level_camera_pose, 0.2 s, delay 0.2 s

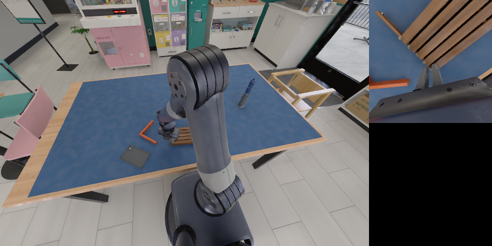R -81 646 356, 1 100 0, 94 -1 -33, 11. Base. Camera 687, 0 80 60, 100 0 0
R480662339501600500594499467011 B500500500

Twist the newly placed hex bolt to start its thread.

R480662339501600500585499552011
